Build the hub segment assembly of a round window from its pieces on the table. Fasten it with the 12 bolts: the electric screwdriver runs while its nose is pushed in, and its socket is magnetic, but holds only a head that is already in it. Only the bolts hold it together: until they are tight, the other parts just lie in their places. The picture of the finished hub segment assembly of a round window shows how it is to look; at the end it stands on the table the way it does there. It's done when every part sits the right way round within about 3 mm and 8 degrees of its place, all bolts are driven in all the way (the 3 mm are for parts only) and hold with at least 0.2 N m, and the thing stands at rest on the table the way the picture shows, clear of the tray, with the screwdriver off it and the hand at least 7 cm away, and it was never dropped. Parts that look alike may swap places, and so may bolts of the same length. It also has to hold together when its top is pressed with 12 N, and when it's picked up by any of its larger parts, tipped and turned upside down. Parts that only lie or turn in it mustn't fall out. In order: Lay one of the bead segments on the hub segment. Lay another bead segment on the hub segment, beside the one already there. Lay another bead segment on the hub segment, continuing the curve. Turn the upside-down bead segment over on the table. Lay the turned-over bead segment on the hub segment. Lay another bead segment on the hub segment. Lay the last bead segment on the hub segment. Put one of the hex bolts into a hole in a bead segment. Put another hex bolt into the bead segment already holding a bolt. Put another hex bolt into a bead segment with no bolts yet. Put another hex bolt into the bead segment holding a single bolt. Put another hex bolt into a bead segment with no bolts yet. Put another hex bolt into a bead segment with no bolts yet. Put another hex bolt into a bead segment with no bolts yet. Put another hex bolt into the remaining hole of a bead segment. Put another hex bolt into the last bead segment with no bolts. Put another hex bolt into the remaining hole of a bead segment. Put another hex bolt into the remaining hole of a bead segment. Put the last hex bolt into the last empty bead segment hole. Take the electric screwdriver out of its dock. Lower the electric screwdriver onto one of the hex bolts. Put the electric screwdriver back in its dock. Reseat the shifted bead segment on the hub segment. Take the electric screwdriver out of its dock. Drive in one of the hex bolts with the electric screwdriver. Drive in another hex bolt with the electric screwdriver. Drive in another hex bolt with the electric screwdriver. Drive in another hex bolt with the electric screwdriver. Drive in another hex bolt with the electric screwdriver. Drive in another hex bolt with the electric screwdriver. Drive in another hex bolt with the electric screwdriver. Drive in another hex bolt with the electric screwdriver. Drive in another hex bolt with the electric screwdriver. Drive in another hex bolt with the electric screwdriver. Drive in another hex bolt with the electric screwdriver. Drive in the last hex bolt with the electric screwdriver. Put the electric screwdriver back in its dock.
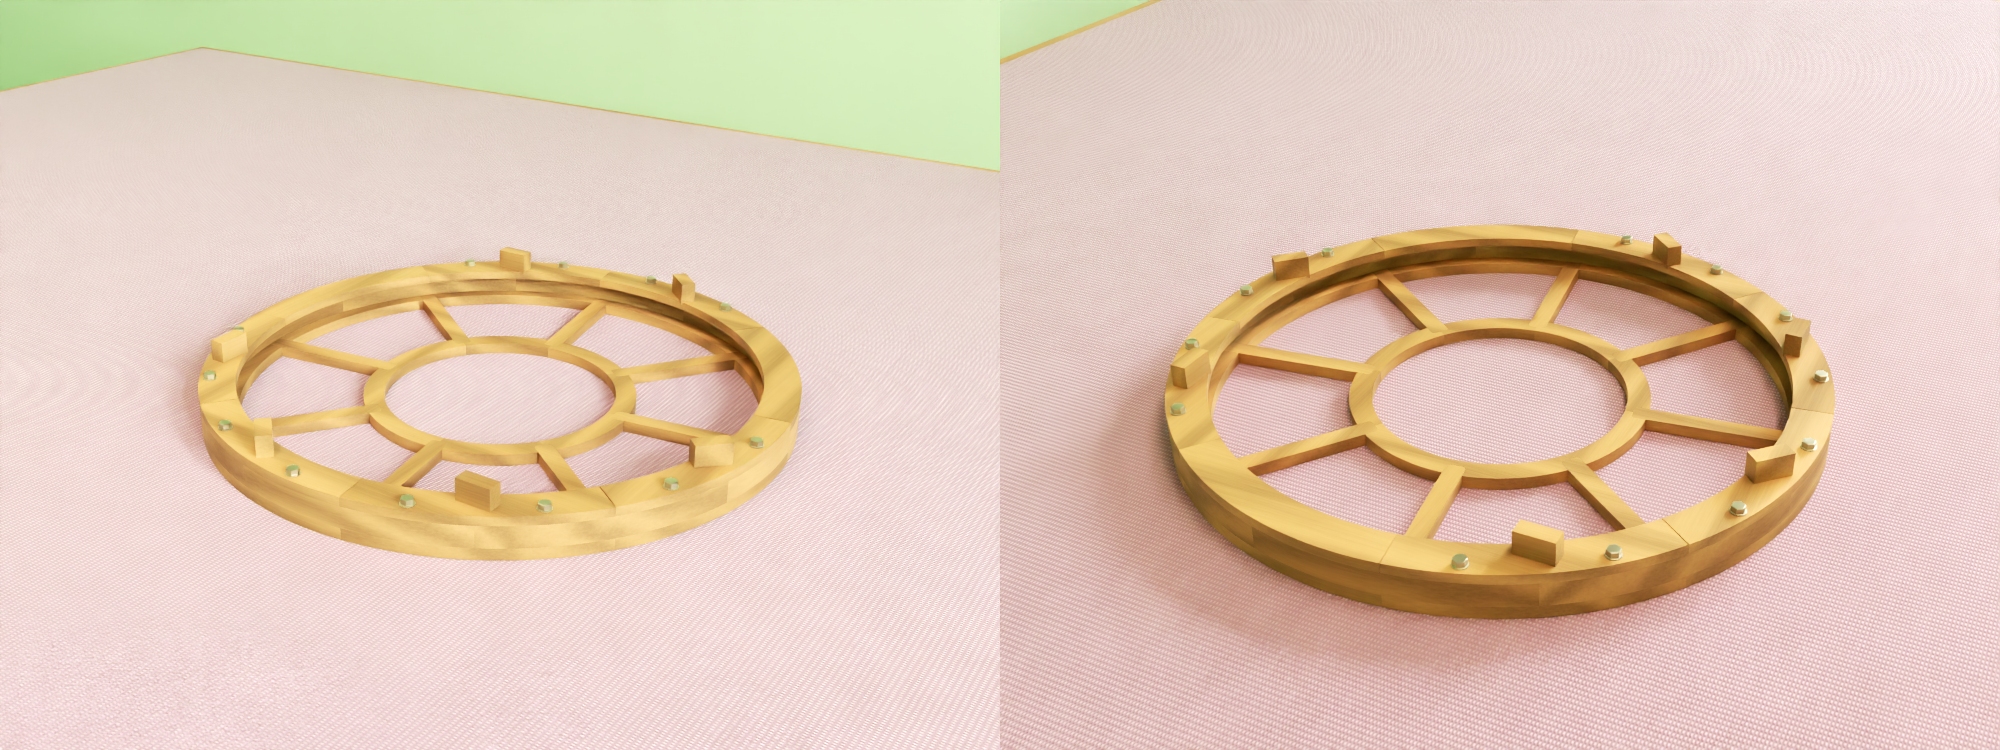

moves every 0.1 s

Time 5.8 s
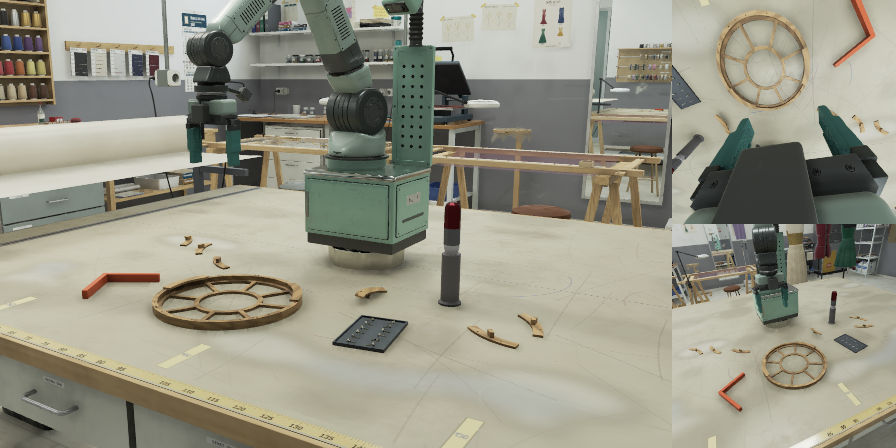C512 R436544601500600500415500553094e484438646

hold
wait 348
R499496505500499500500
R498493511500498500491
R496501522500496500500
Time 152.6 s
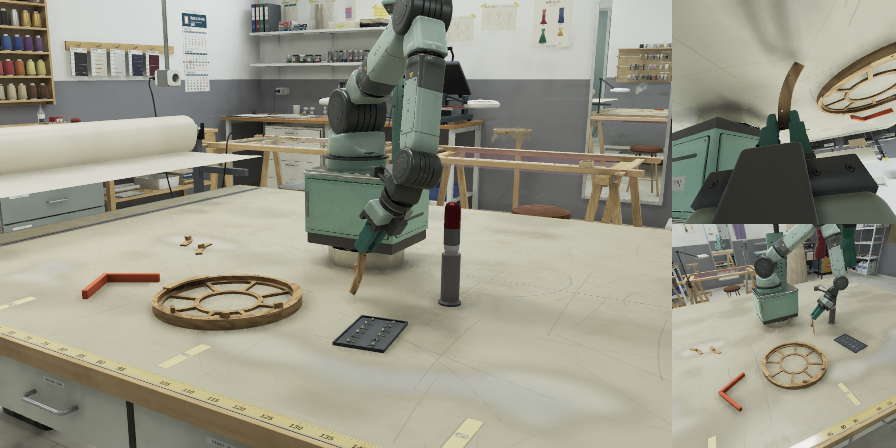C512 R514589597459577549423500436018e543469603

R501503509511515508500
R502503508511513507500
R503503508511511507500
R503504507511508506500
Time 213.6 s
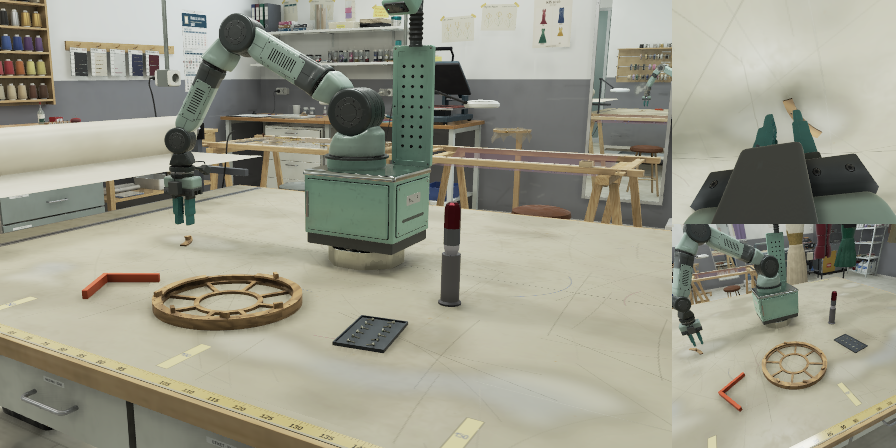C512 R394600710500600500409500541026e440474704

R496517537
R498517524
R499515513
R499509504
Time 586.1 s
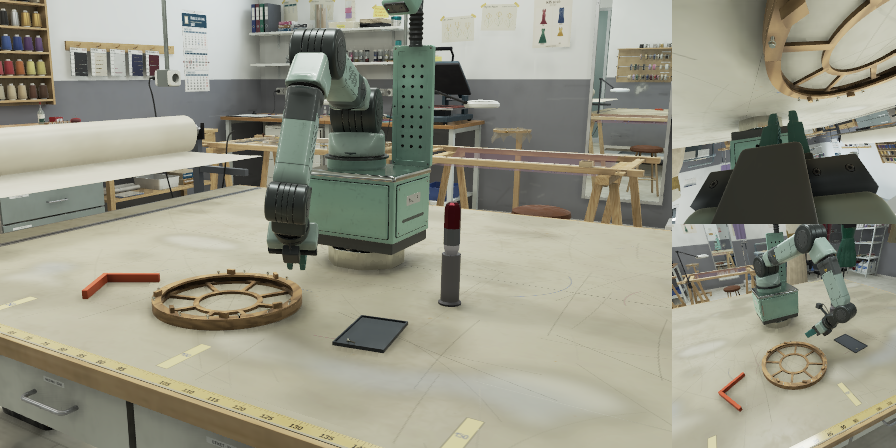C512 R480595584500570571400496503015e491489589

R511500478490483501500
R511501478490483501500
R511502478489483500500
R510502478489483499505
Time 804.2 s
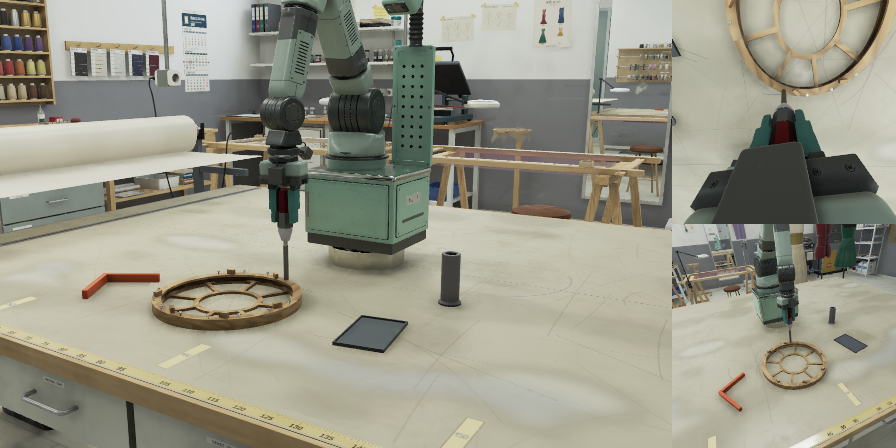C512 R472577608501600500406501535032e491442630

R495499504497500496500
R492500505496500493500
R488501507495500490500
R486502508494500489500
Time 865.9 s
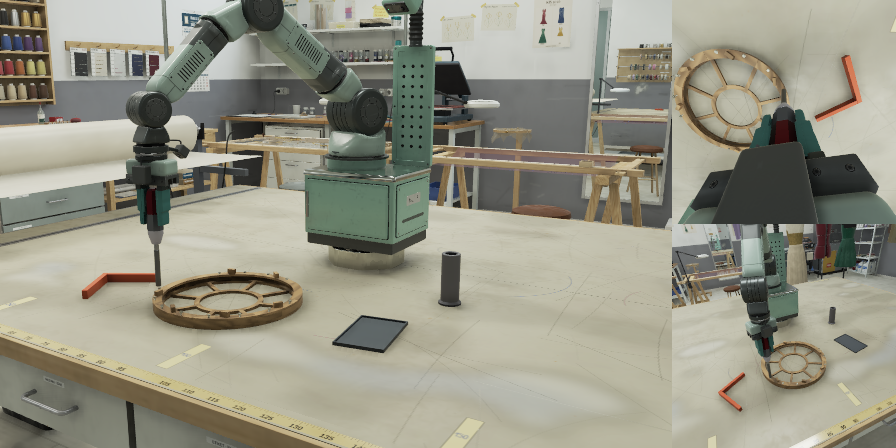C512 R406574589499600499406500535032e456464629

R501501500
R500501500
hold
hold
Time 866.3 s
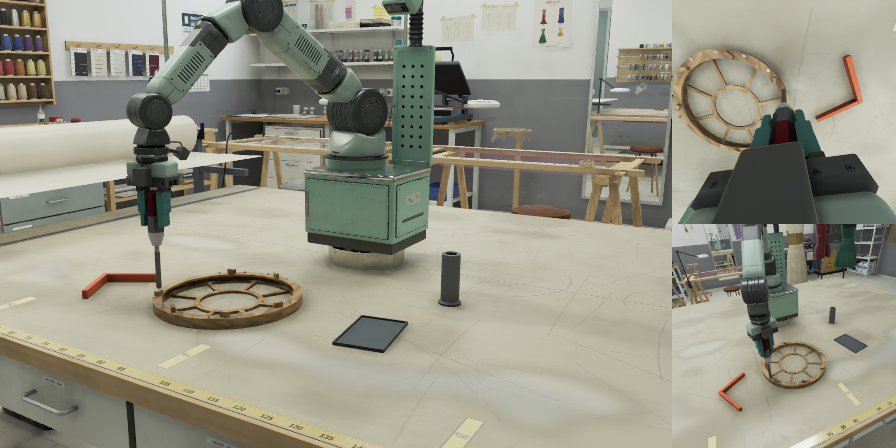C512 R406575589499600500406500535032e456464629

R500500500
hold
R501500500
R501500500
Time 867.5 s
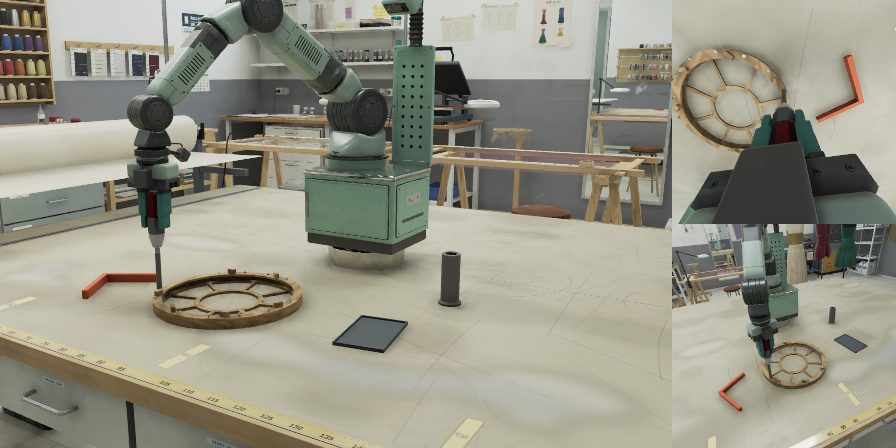C512 R406576589499600500406499535032e456464628

R501504500
hold
R501504500
R500505500
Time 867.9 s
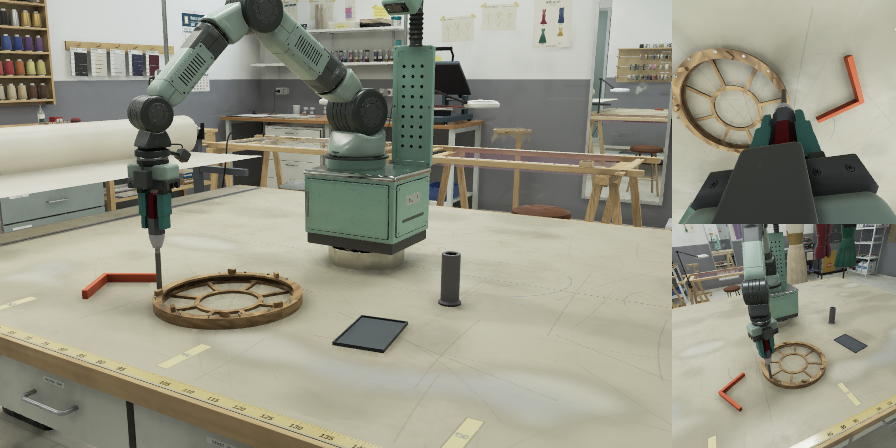C512 R406576589499600500406499535032e456464628

hold
hold
R501504500
hold
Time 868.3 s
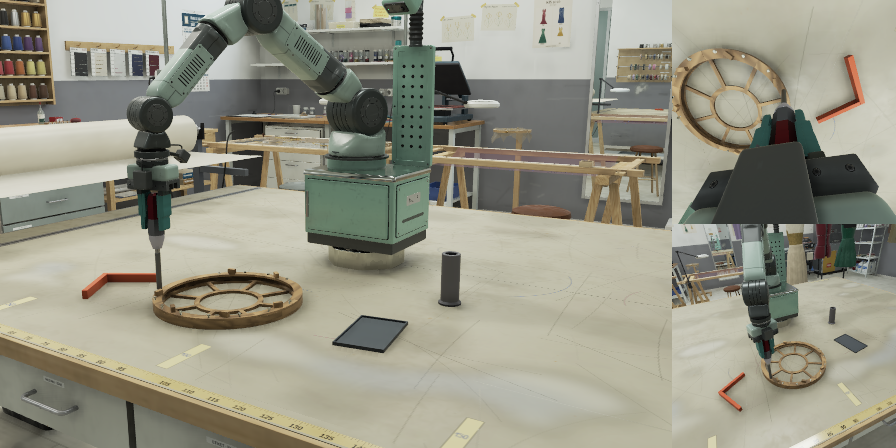C512 R406576589499600500406499535032e455465628

hold
R500504500
hold
R500505500
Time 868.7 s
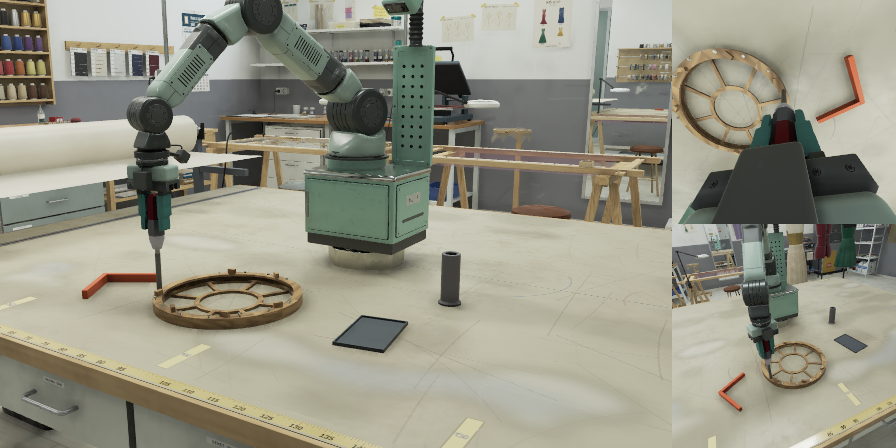C512 R406576589499600500406500535032e455465628

R500505500500500500500
hold
hold
hold
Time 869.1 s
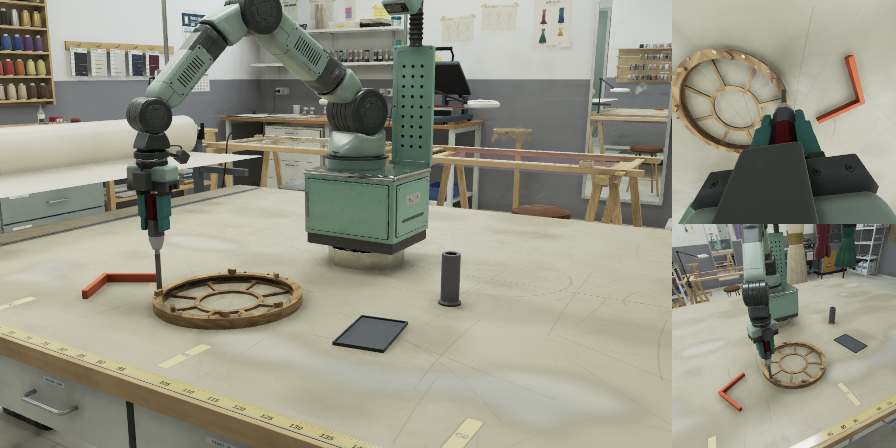C512 R406577589500600500406500535032e455465628

hold
hold
hold
hold
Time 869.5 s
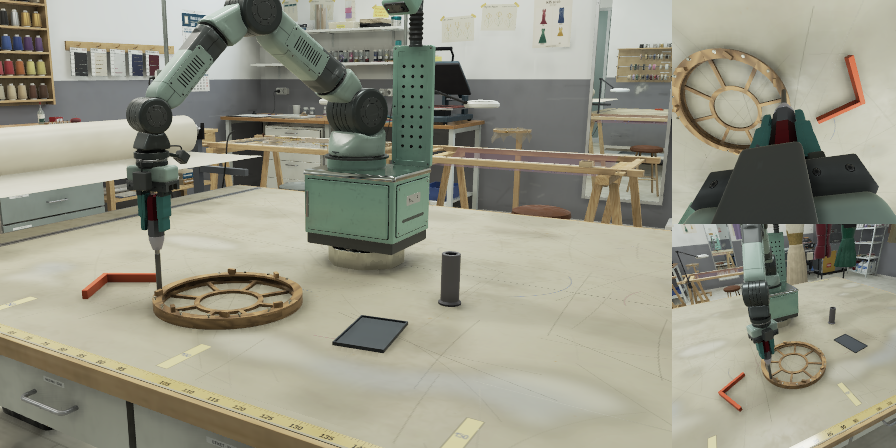C512 R406577589500600500406500535032e455465628

R501504501
R501505501
hold
hold
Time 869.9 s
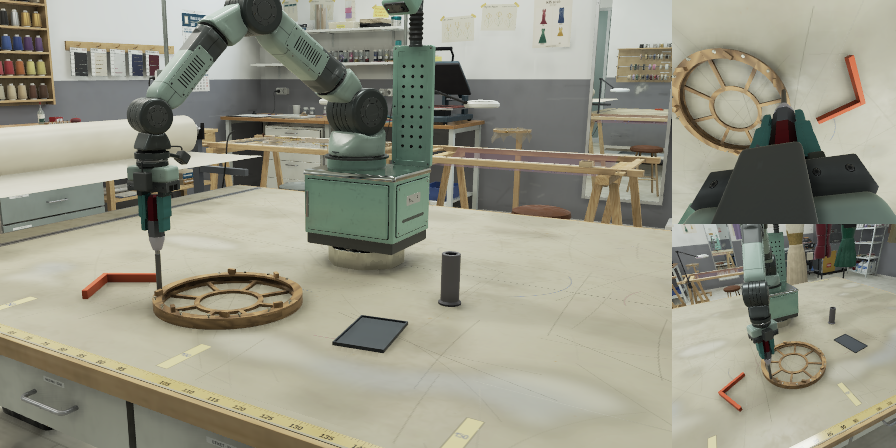C512 R406577589499600500406500535032e455465628

R500504500
hold
R501504500
R501505500
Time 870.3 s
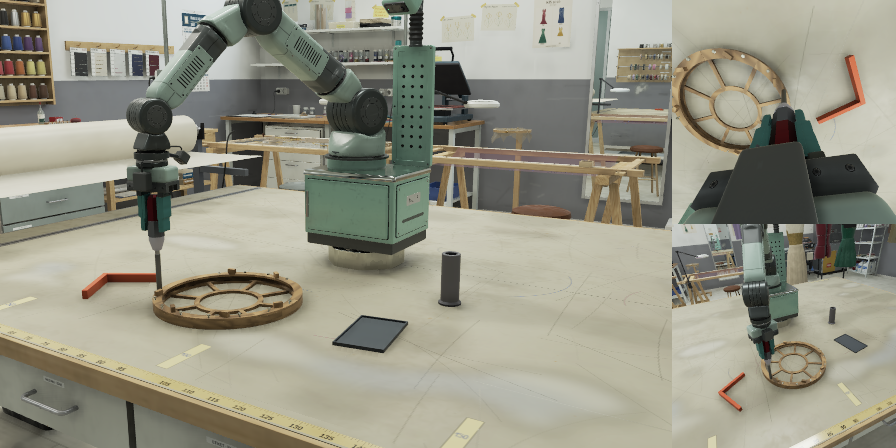C512 R406577589500600500406500535032e455465628

hold
hold
hold
hold
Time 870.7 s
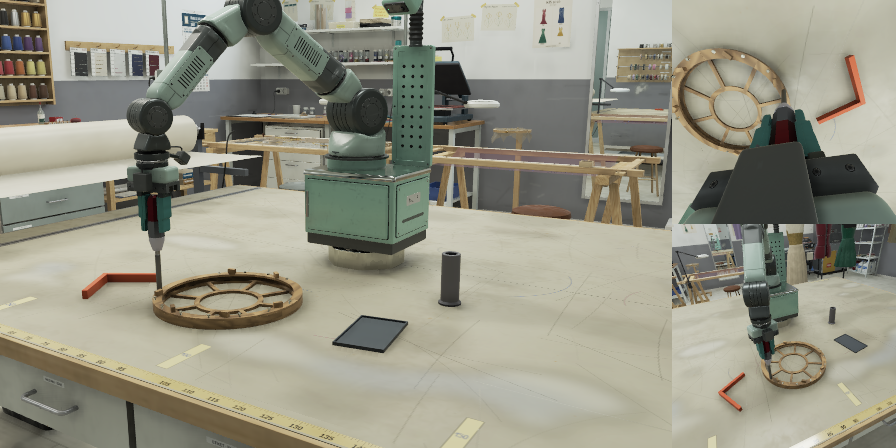C512 R406577589499600500406499535032e455465628

hold
hold
hold
hold
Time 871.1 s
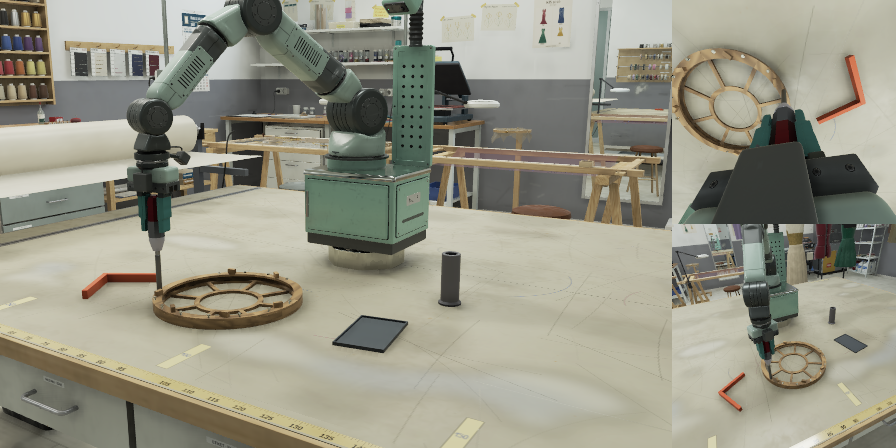C512 R406577589499600500406499535032e455465628

hold
hold
hold
hold
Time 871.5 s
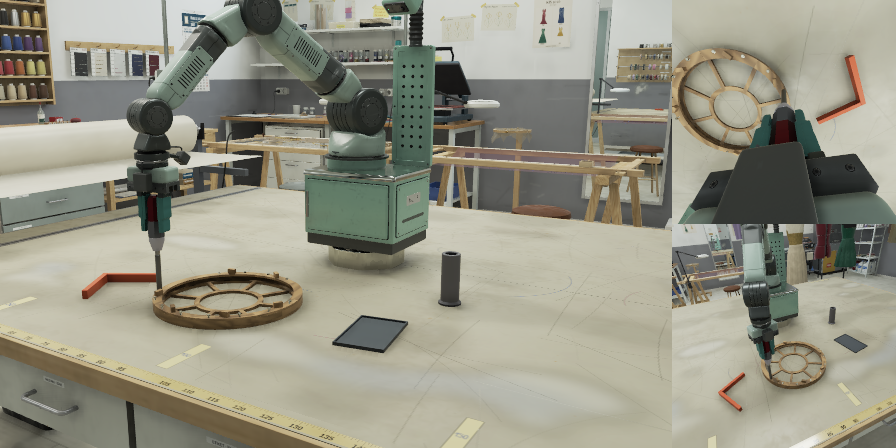C512 R406577589499600500406499535032e455465628

hold
hold
hold
hold
hold
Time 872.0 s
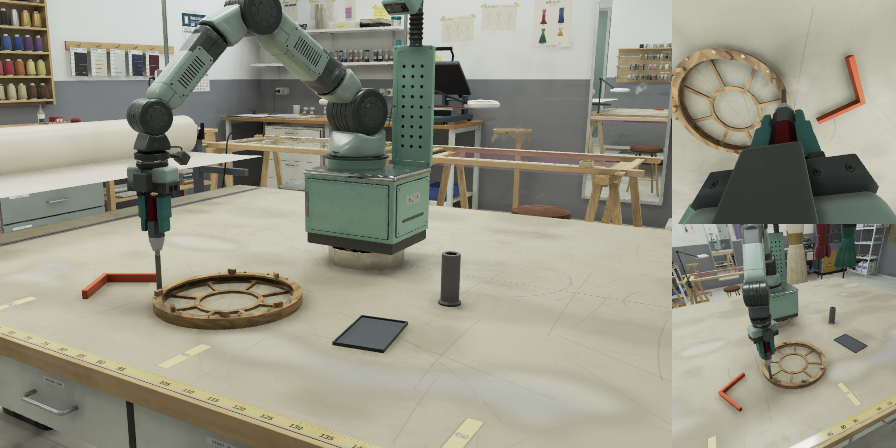C512 R406577589499600500406499535032e455465628

hold
hold
hold
hold
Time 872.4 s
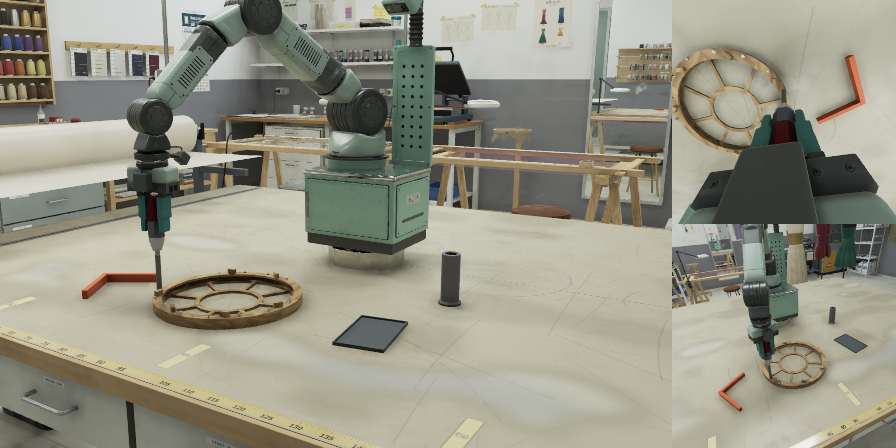C512 R406577589499600500406499535032e455465628

hold
hold
hold
hold
hold
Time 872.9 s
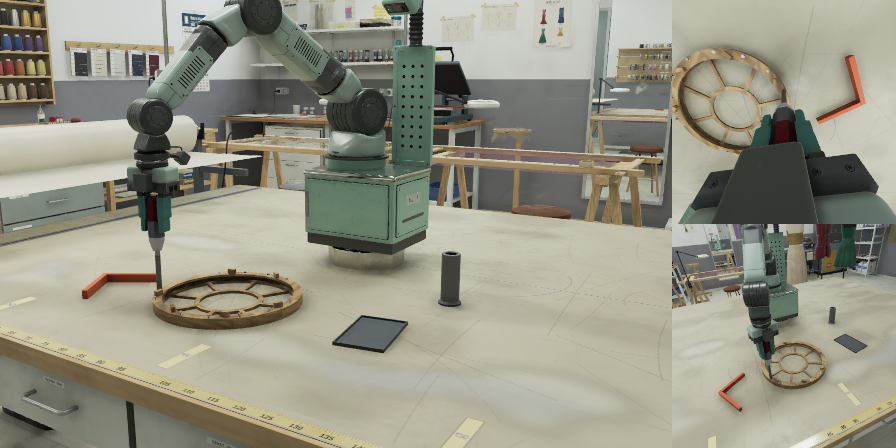C512 R406577589499600500406499535032e455465628

hold
hold
hold
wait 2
R500502500
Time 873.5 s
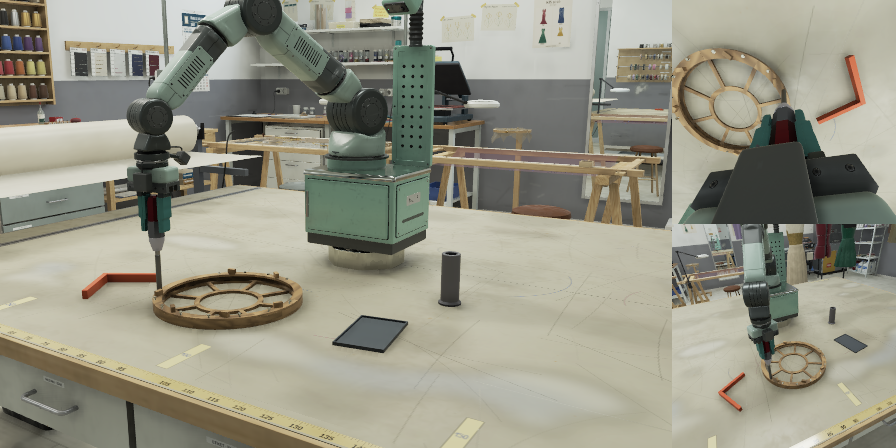C512 R406577589499600500406499535032e455465628

R500500500
R500499498502500500500
R500499495504500500500
R500500491507500501500
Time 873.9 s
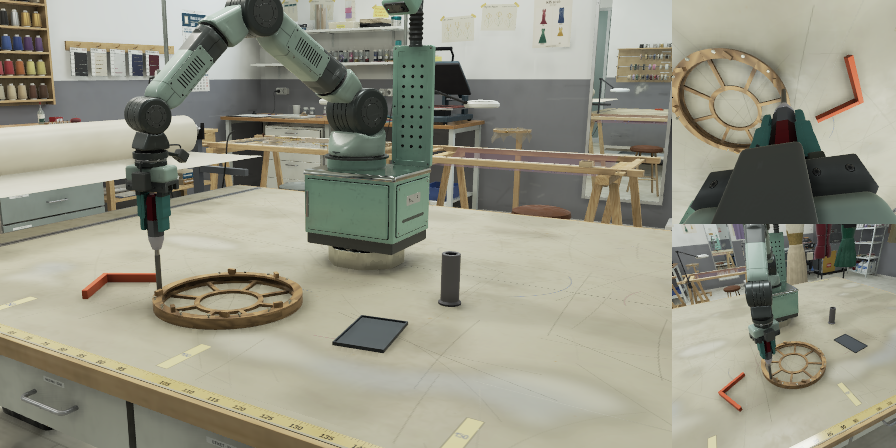C512 R406576588500600504406498535032e456466626

R500501488510500501500
R501501485512500501500
R500502484513500501500
R500503484513500501500
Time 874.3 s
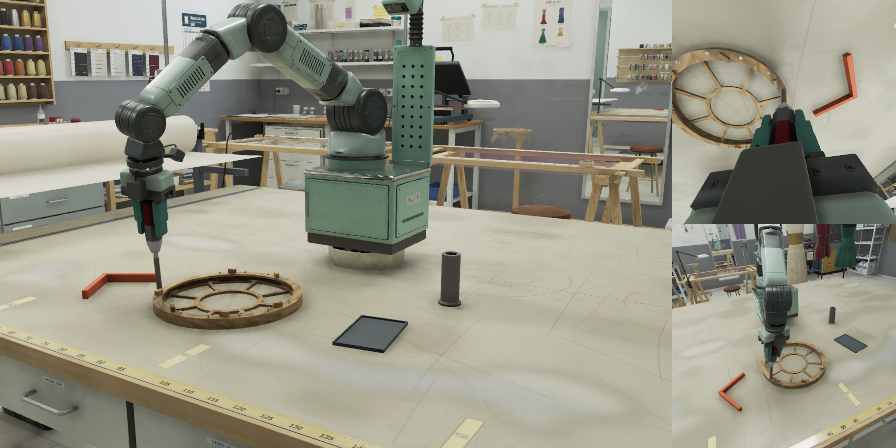C512 R406577582499597523406491534032e458474615

R501503484513500501500
R501504486512500501500
R501503487510500501500
R500501491507500500500
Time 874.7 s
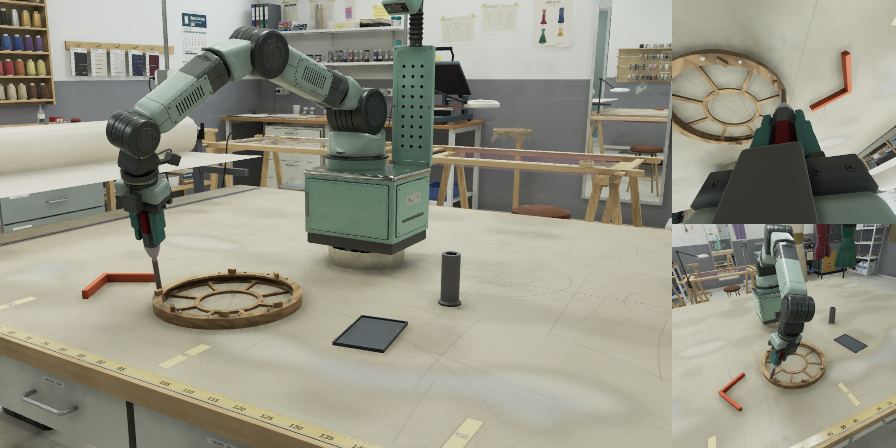C512 R407579576498592539407484532032e460487606

R500496493
R500488496499500500500
R500481496495500500500
R500480497489500499500
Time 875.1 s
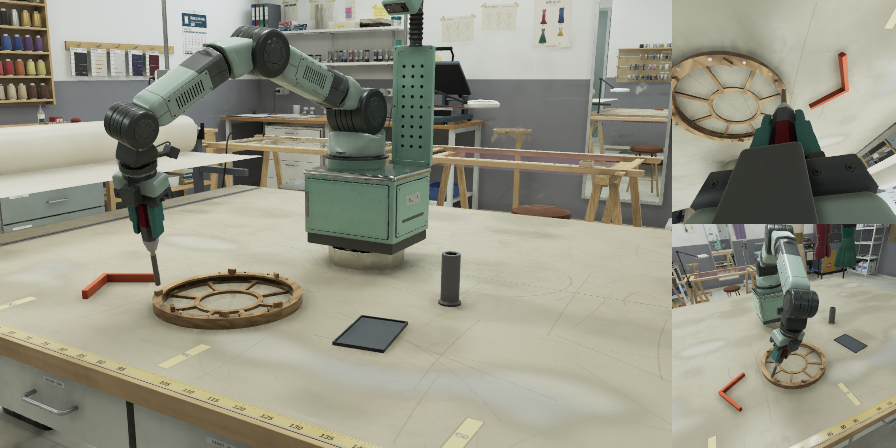C512 R407574574498593536406485532032e460487606

R500484497484500499500
R500489497482500499500
R500494497483500499500
R500498497485500499500
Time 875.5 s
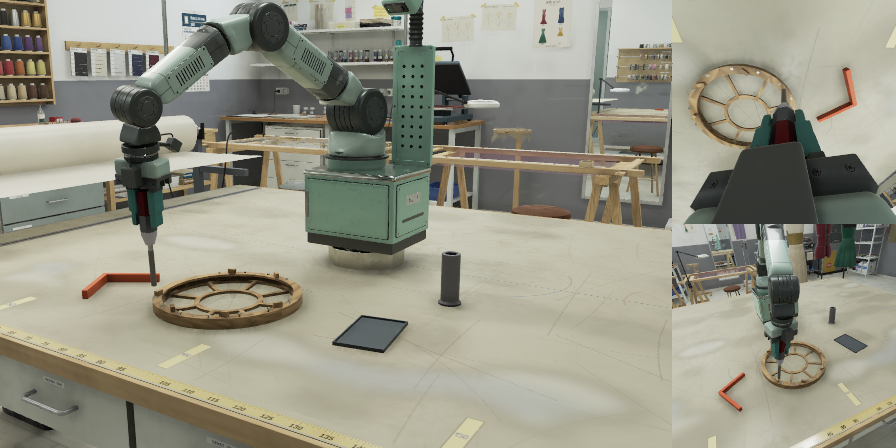C512 R407570573499599512406495535032e459474615

R500502497487500499500
R500506499491500500500
R499506500495500500500
R500504499
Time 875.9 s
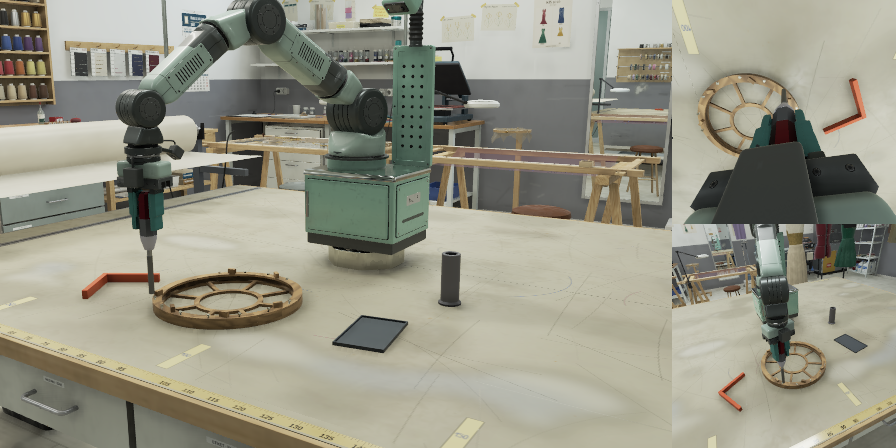C512 R407573573499600500406499535032e457470620

hold
hold
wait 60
R501499502499500500500
R501500504
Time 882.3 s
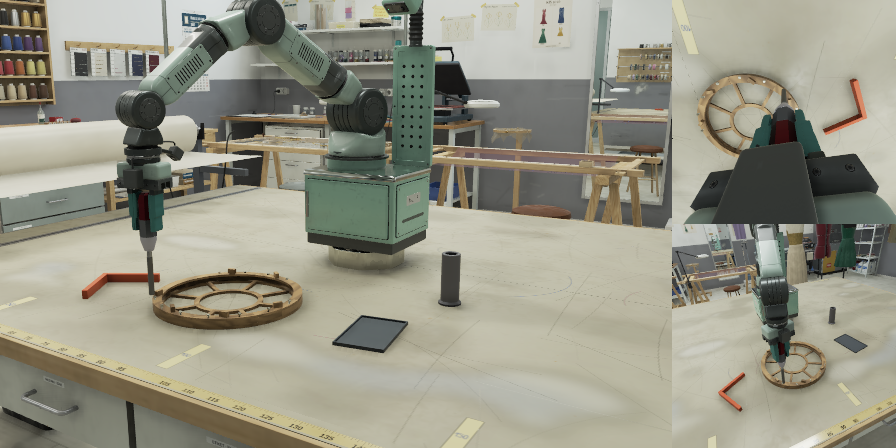C512 R407573573499600500406500535032e457470620

R501501506
R501501506
R501500505
R500500503
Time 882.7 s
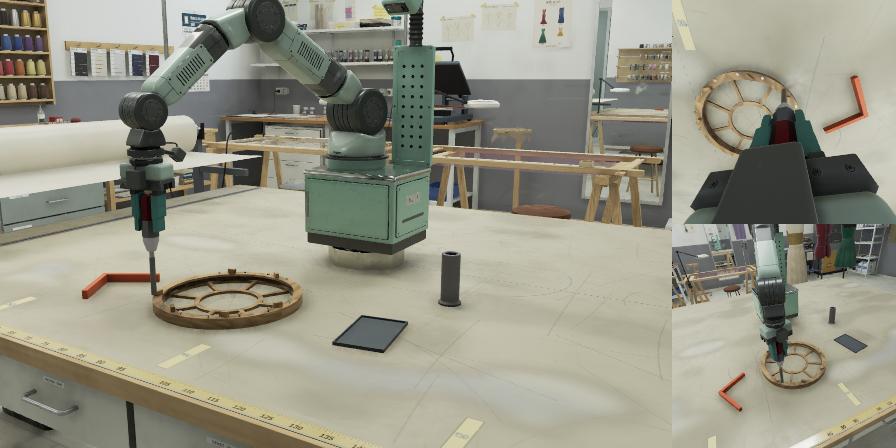C512 R407574575500600500406500535032e457469621

R500500501
R500501501
hold
R500500500
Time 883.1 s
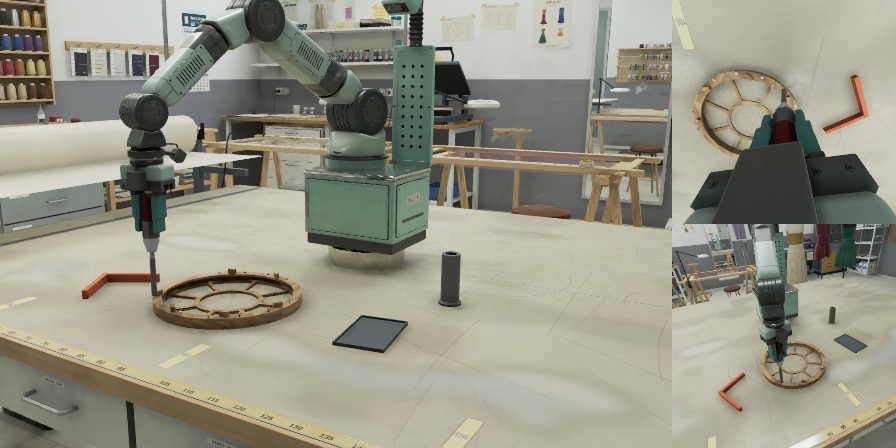C512 R407574576499600500406500535032e457469621

R500500500
hold
R501500500
hold
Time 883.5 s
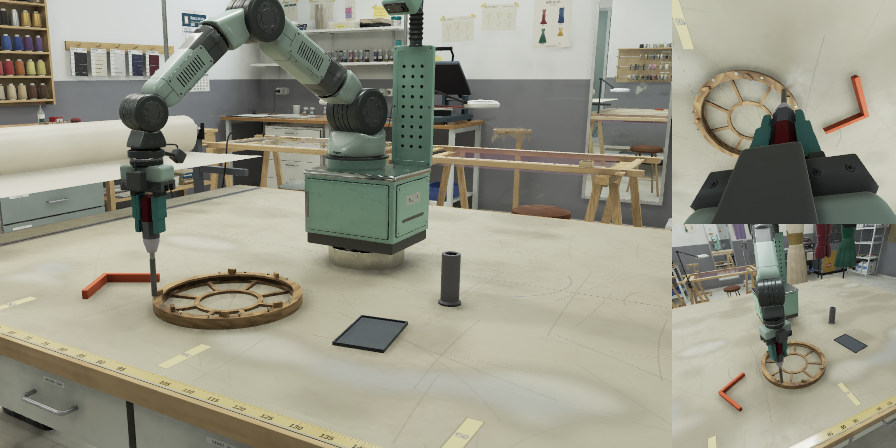C512 R407575576499600499406500535032e457469621

R501501500
hold
R501502500
hold
R500503500
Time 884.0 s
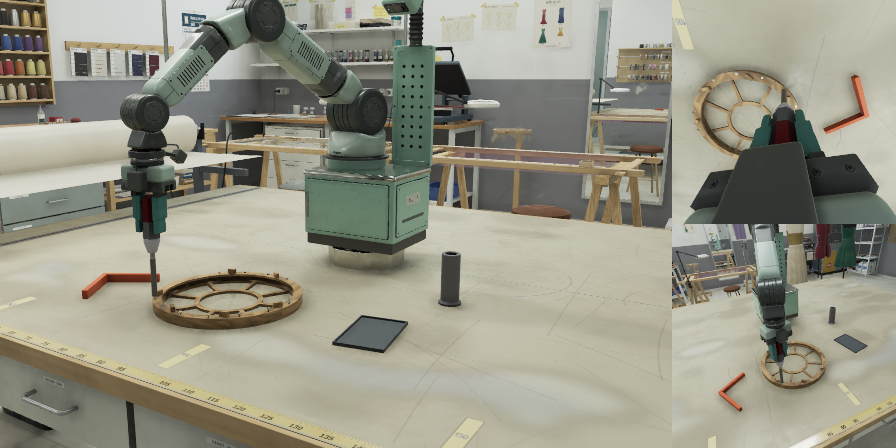C512 R407575575499600500406499535032e457469621

hold
R501504501
R501504501
R501504500
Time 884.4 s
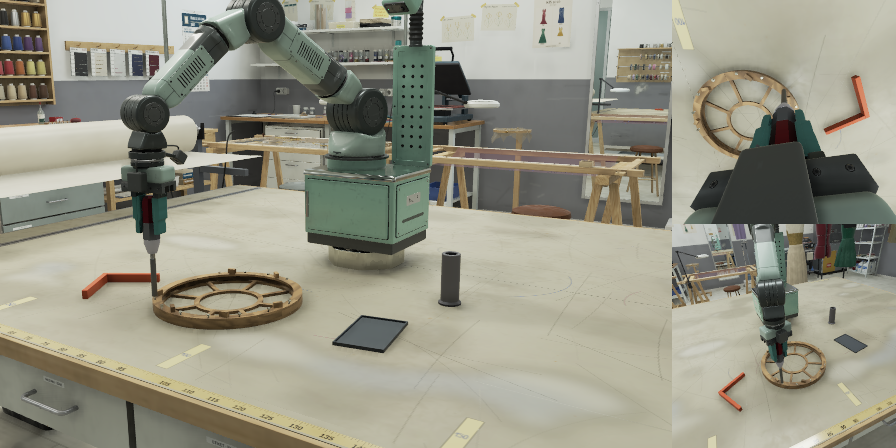C512 R407575576499600499406499535032e457469621

R501505500
hold
R500506501
R501506501
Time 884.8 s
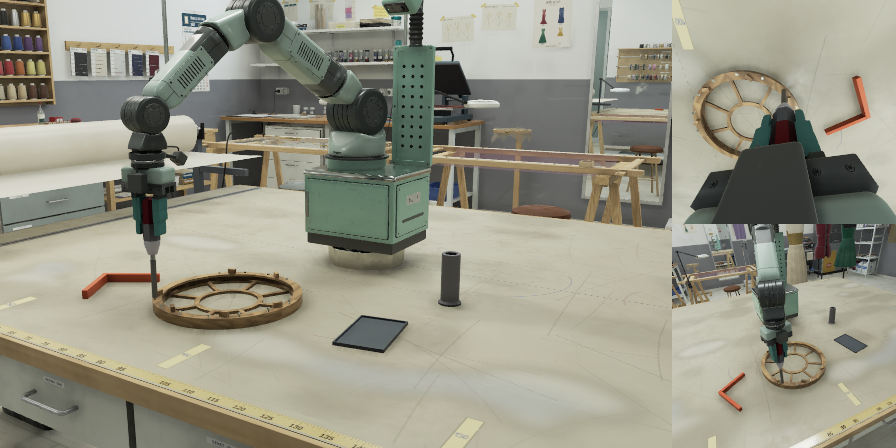C512 R407576575499600499406500535032e457470621

R500505500
hold
R501505501
hold
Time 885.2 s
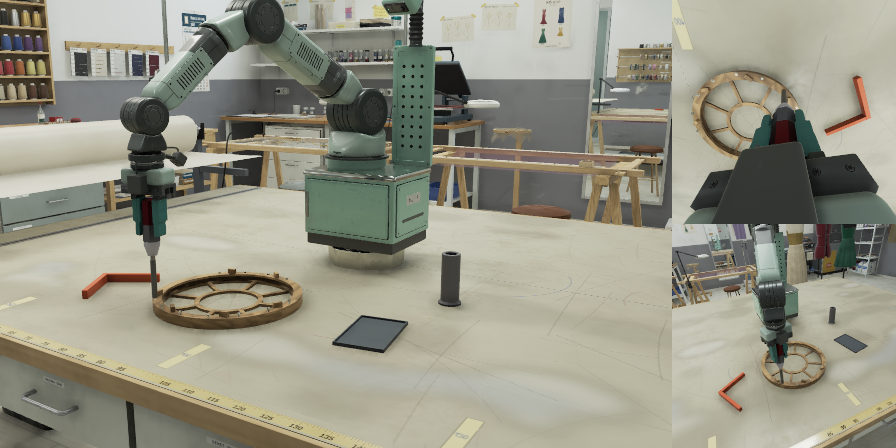C512 R407576575499600499406500535032e457470621

hold
hold
R500505500
hold
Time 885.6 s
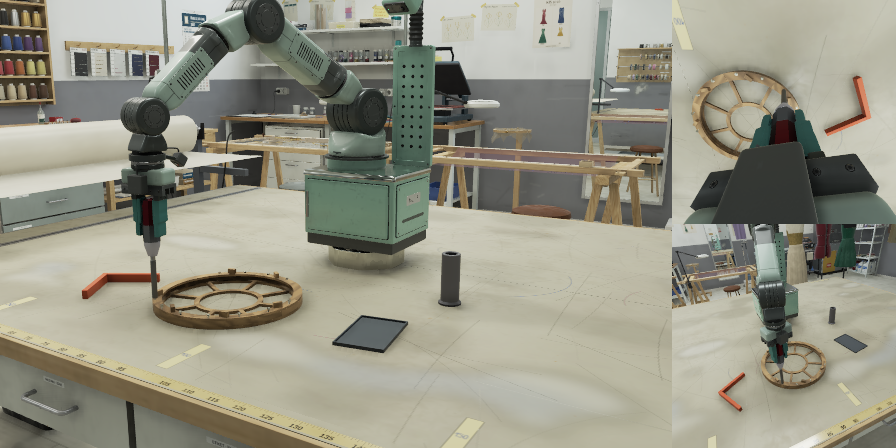C512 R407576575499600499406500535032e457470621

hold
hold
hold
hold
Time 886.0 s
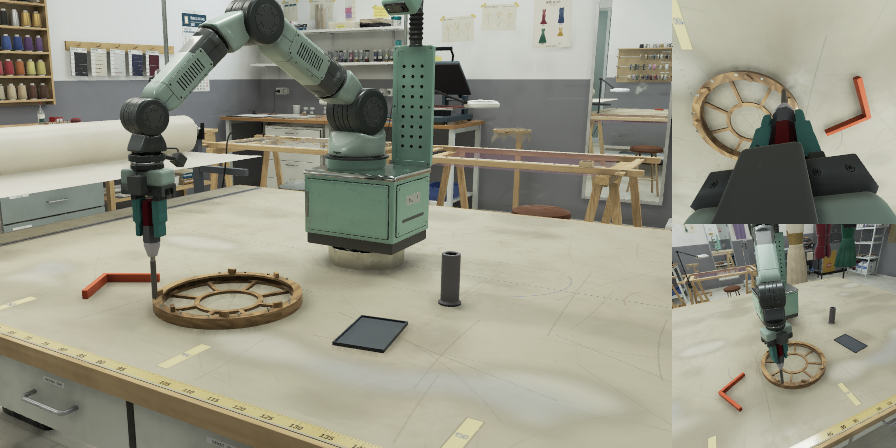C512 R407577575499600500406500535032e457470621

R500505501
hold
hold
hold
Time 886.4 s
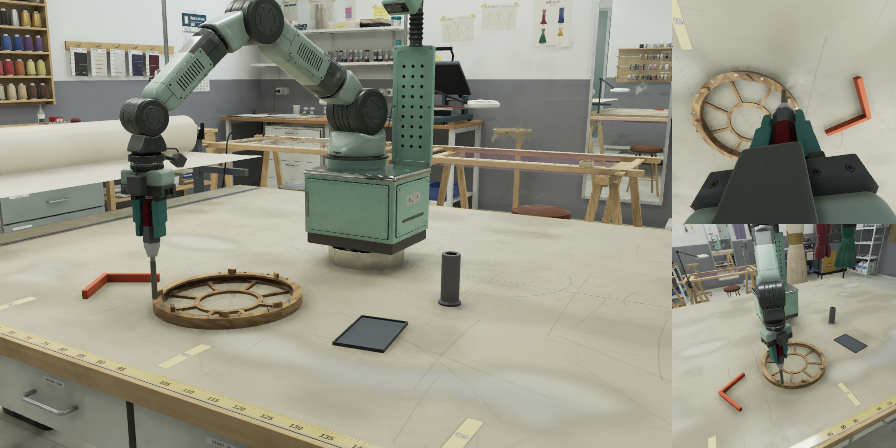C512 R407577575500600499406500535032e456470621

hold
hold
hold
hold
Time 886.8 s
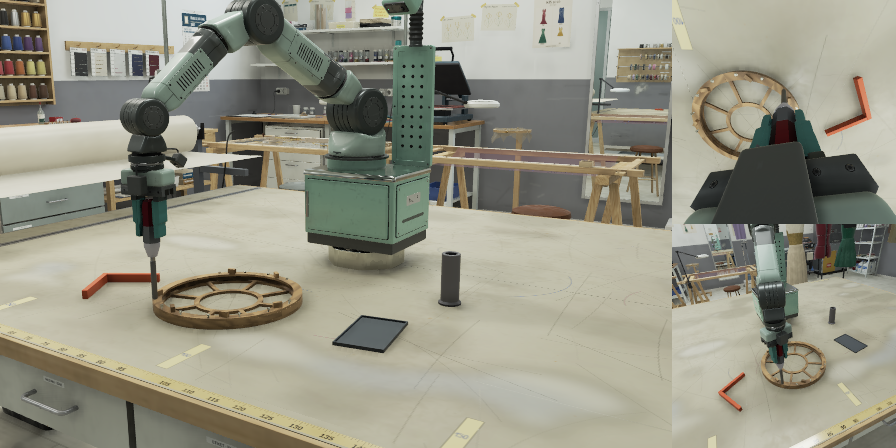C512 R407577575500600499406500535032e456470621

R500505501
hold
R501505501
hold
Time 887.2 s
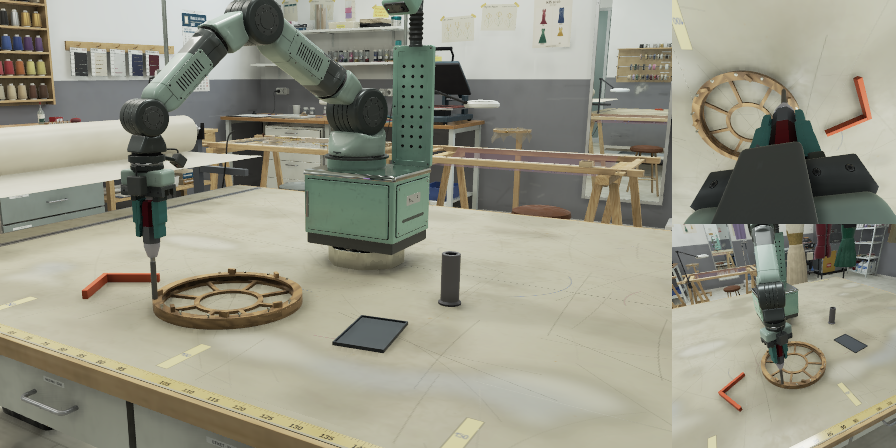C512 R407577575500600499406500535032e456471621

hold
hold
R500505501
hold
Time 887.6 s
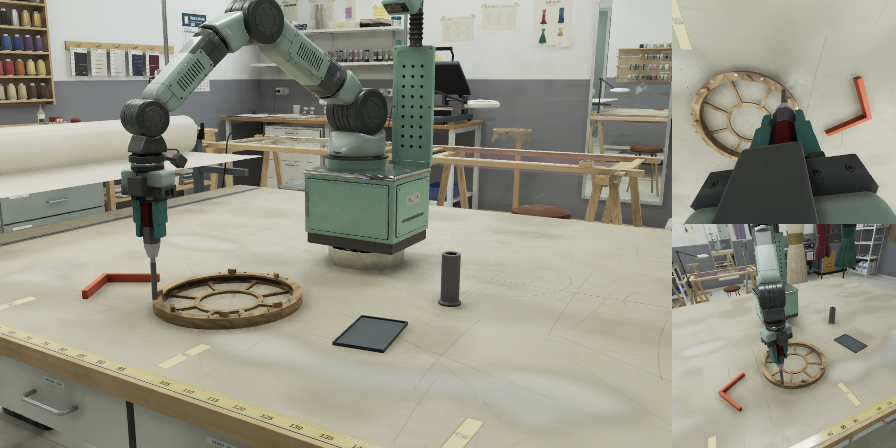C512 R407577575499600499406500535032e456471621

hold
hold
R500505501
hold
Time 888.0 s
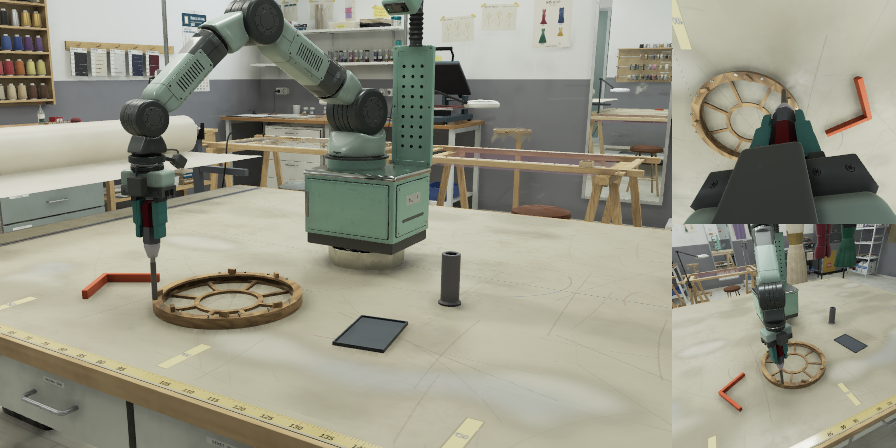C512 R407577575500600499406500535032e456471621

hold
hold
hold
hold
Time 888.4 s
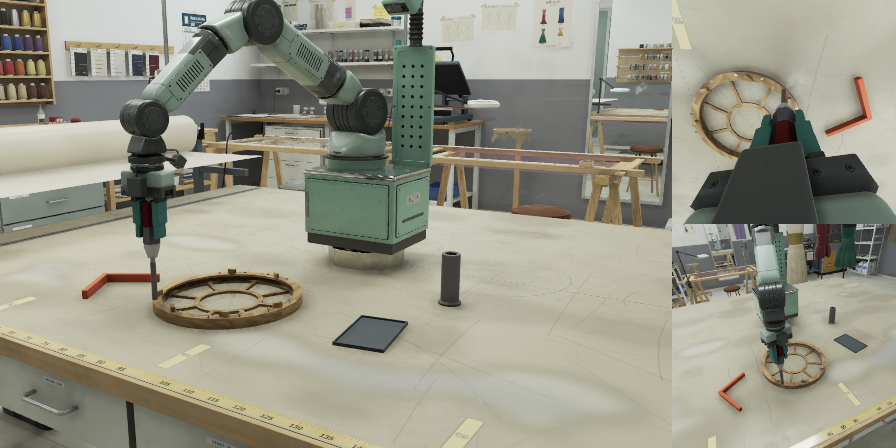C512 R407577575500600499406500535032e456471621

hold
hold
hold
hold
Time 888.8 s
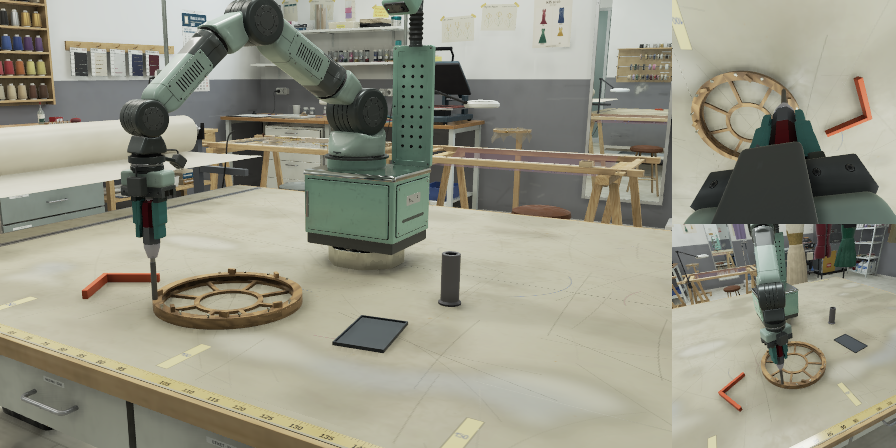C512 R407577575500600499406500535032e456471621

hold
hold
hold
hold
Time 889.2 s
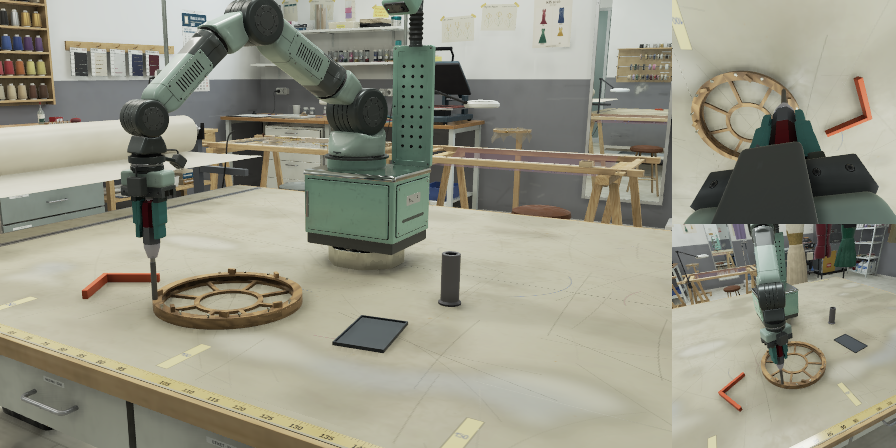C512 R407577575500600499406500535032e456471621

hold
hold
hold
hold
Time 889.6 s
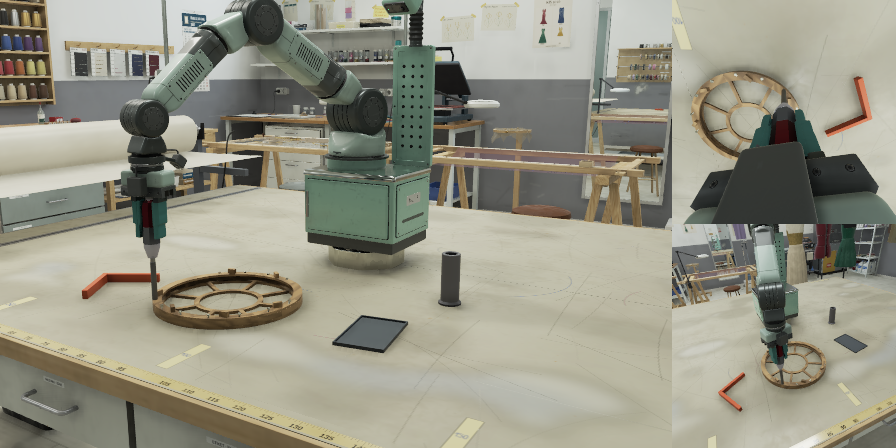C512 R407577575500600499406500535032e456471621

hold
hold
hold
hold
